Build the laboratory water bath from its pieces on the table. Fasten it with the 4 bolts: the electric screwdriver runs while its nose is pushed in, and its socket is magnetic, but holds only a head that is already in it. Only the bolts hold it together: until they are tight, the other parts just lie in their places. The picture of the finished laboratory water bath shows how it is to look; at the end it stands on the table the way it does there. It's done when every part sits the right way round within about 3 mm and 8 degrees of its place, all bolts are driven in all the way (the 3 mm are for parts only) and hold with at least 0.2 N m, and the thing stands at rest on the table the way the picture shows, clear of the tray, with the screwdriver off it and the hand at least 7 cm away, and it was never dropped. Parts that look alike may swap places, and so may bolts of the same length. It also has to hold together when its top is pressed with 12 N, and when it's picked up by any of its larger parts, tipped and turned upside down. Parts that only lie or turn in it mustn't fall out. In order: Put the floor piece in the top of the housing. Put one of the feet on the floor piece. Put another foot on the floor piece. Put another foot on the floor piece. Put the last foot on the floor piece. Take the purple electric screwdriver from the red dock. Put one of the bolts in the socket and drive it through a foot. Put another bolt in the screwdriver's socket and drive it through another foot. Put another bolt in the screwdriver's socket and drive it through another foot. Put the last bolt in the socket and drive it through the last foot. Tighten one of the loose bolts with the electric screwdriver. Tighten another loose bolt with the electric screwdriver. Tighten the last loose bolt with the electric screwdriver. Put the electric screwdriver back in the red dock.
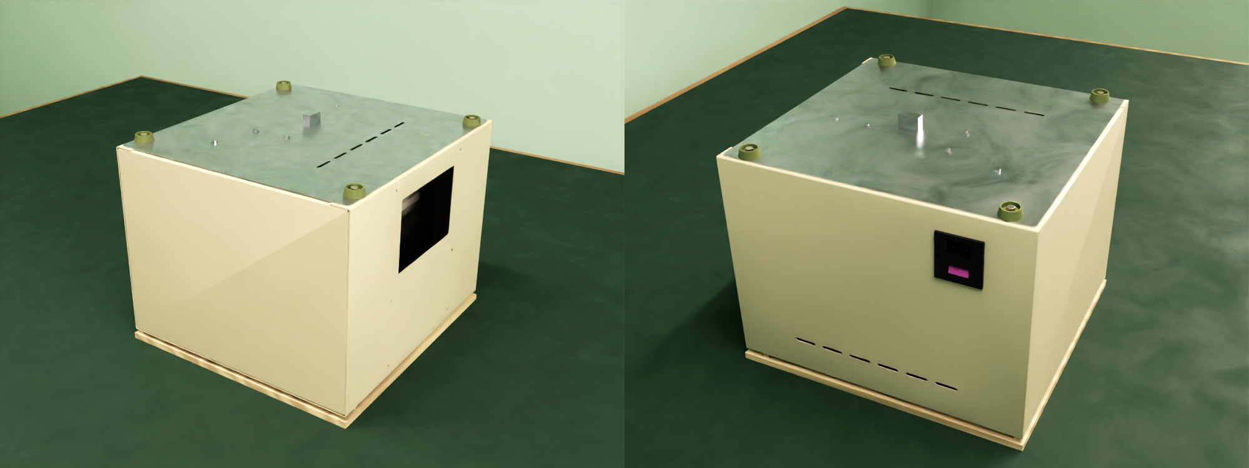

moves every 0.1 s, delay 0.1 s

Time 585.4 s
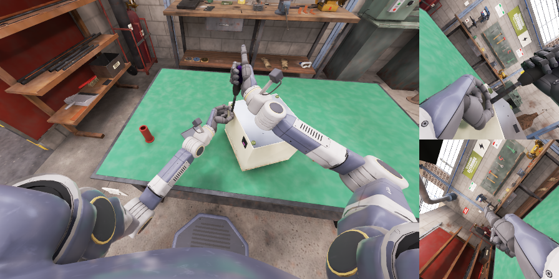C554 R513561370413488547548493587000t565595580i522534564m506531559r489527552l472541571e605588280 L527605362596490525525499403000t517460606i519447607m507456565r490458558l479459553e439630263

R499491499e502489504
R500490498e503487504 L500501499i500502500
R500491498e503487504
R500493498e503487504 Lt500496498
Re502489503
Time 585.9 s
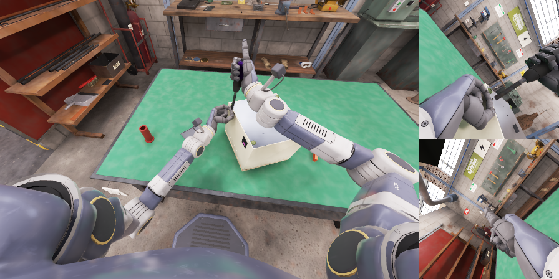C554 R513557370413487547549493587000t565595580i522534564m506531559r489527552l472541571e606582282 L527605362596490525525499403000t519460606i519447607m507456565r490458558l479459553e439630263

R500498499
hold
hold
L500500499
hold
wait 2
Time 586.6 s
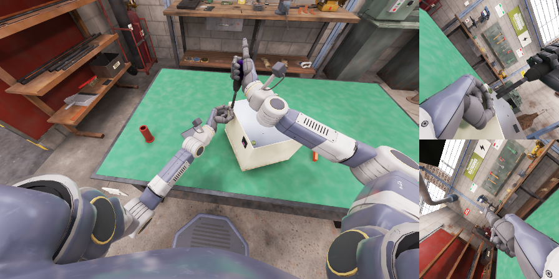C554 R513556370413487547548492587000t565595580i522534564m506531559r489527552l472541571e607580282 L527605362596490525525499403000t519460606i519447607m507456565r490458558l479459553e439630263

Lt499496498
hold
hold
hold
hold
hold
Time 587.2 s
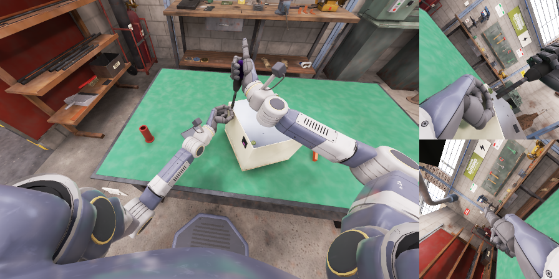C554 R513556370413487547549492587000t565595580i522534564m506531559r489527552l472541571e607580282 L527605362596490525525499403000t518460606i519447608m507456565r490458558l479459553e439630263

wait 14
Lt499496497
hold
hold
hold
hold
hold
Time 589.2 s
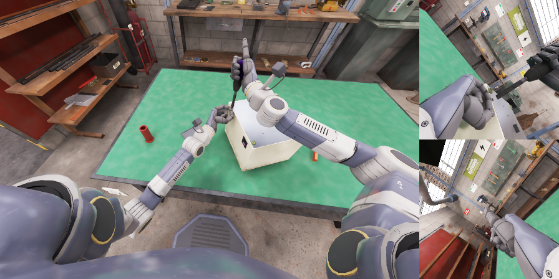C554 R513556370413487547548492587000t565595580i522534564m506531559r489527552l472541571e607580282 L527605362596490525525499403000t517460606i519447608m507456565r490458558l479459553e439630263

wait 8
R499500498
R498501498
R497503498
R498504499
R500503500
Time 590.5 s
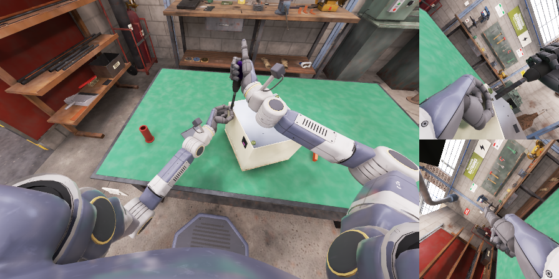C554 R512557370413487547548493587000t565595580i522534564m506531559r489527552l472541571e606581282 L527605362596490525525499403000t517460606i519447608m507456565r490458558l479459553e439630263

R500501499
R500500499
R500500499
R500500499
R500500499
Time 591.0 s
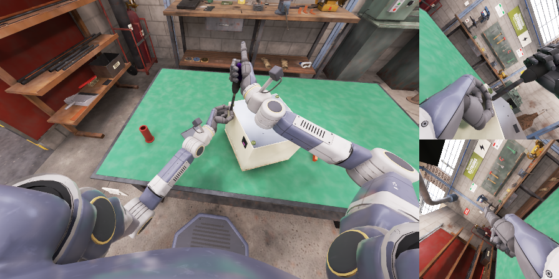C554 R512558370413487547549493587000t565595580i522534564m506531559r489527552l472541571e606582282 L527605362596490525525499403000t517460606i519447608m507456565r490458558l479459553e439630263

R500500499
R500501498
hold
hold
R500500499
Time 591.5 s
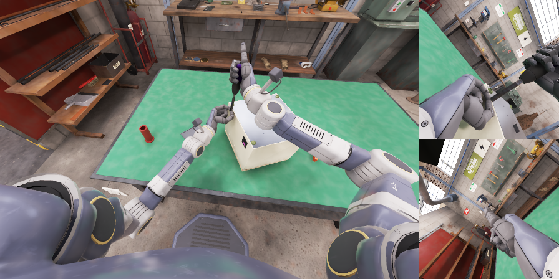C554 R512559370413487547549493587000t565595580i522534564m506531559r489527552l472541571e606583281 L527605362596490525525499403000t517460606i519447608m507456565r490458558l479459553e439630263

hold
R500500499
R500500499
hold
R500500499
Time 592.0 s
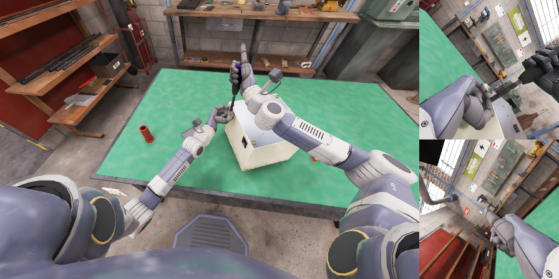C554 R512560370413487547549492587000t565595580i522534564m506531559r489527552l472541571e606584281 L527605362596490525525499403000t517460606i519447608m507456565r490458558l479459553e439630263

R499501499
hold
hold
hold
R500499498
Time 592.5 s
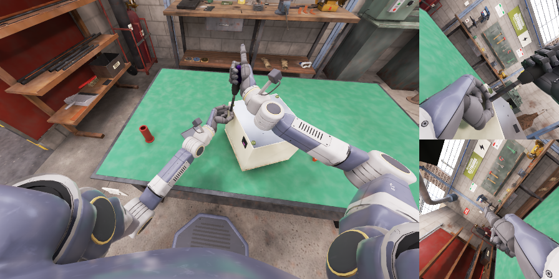C554 R512560370413487547548492587000t565595580i522534564m506531559r489527552l472541571e606584281 L527605362596490525525499403000t517460606i519447608m507456565r490458558l479459553e439630263

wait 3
R500500499
R500501499
R500501499
hold
hold
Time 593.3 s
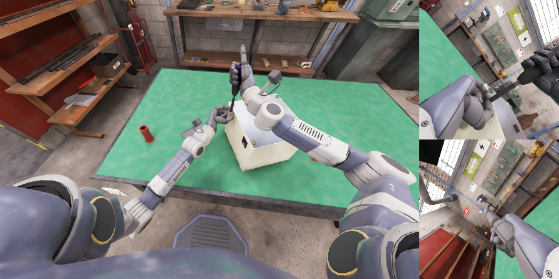C554 R512561370413487547548492587000t565595580i522534564m506531559r489527552l472541571e606584281 L527605362596490525525499403000t516460605i519447608m507456565r490458558l479459553e439630263

R501500499
hold
R500499500
R499499501
R499499501 Lt502497499
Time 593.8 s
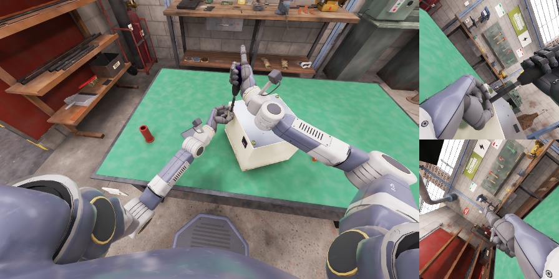C554 R512561371413488547548493587000t565595580i522534564m506531559r489527552l472541571e606584281 L527605362596490525525499403000t516459605i519447608m507456565r490458558l479459553e439630263

hold
R501500499
R502500498
R503500497
R502499498
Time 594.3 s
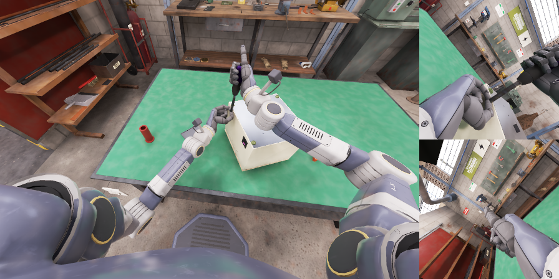C554 R513561371413488547549493587000t565595580i522534564m506531559r489527552l472541571e606584281 L527605362596490525525499403000t516459605i519447608m507456565r490458558l479459553e439630263

R500499500
R498499502
R498499502
hold
R502499498
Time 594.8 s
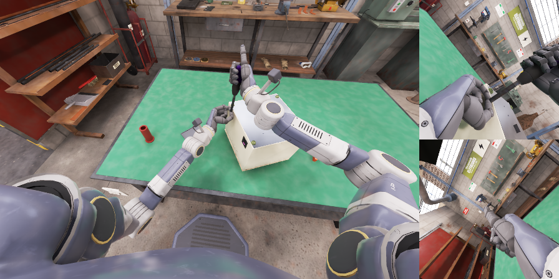C554 R512561371413488548549493587000t565595580i522534564m506531559r489527552l472541571e606584281 L527605362596490525525499403000t516459605i519447608m507456565r490458558l479459553e439630263

R503499497 Lt502497499
R503499498
hold
hold
R500499500
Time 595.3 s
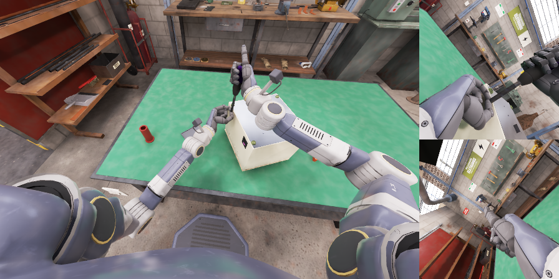C554 R513561371413487548549493587000t565595580i522534564m506531559r489527552l472541571e606584281 L527605362596490525525499403000t516459605i519447608m507456565r490458558l479459553e439630263

hold
hold
R500499499
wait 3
R500499498 Lt503497499
R499500498
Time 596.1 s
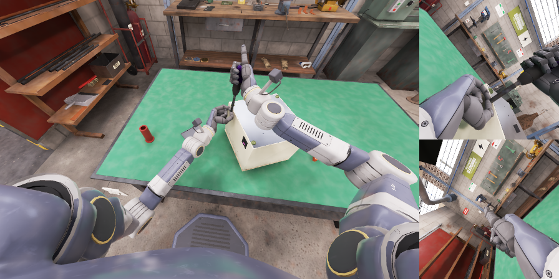C554 R513561371413488548549493587000t565595580i522534564m506531559r489527552l472541571e606584281 L527605362596490525525499403000t516459605i519447608m507456565r490458558l479459553e439630263

R499500500501506499500
R501501503500513498500
R502501505500517498500
R503502506500519498500
R504502506499519498500e479501518
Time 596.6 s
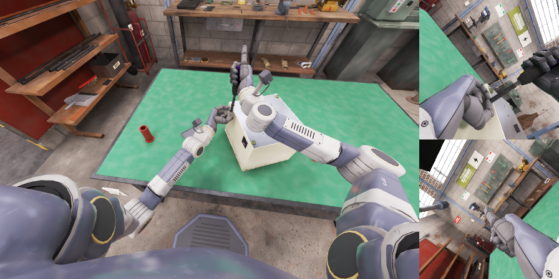C554 R514561374424490564565492576000t565595580i522534564m506531559r489527552l472541571e602584285 L527605362596490525525499403000t516459605i519447608m507456565r490458558l479459553e439630264

R505502506499519498500 Li501503498
R505501506500519498500
R506500505500519498500e470514513
R506500505500520498500e465522509
R506500504500520498500e463524506 Lt502497499i500503499
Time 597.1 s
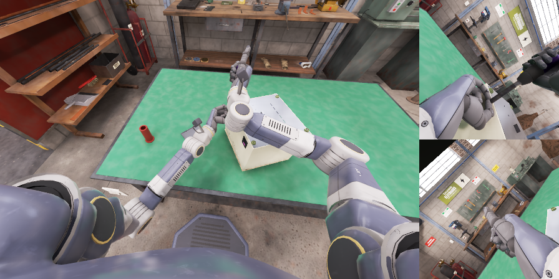C554 R518562378451496587587491548000t565595580i522534564m506531559r489527552l472541571e590586294 L527605362596490525525499403000t517460606i519447607m507456565r490458558l479459553e439630263

R506500503500519498500e464519505
R507500503501518498500e467513506
R503500501501508500500e481514499
R497499498502493502500
R495498496503484503500
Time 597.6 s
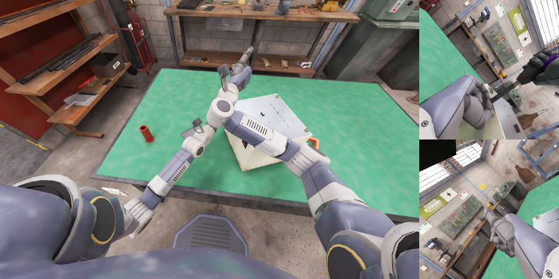C554 R521563380473499596596489527000t565595580i522534564m506531559r489528552l472541571e573595296 L527605362596490525525499403000t517460606i519447608m507456565r490458558l479459553e439630263

R494498494503481503500
R494498494503480503500
R494498494502480503500e525504484
R495498493502481503500l500500499
R495498492503481503500e524500483
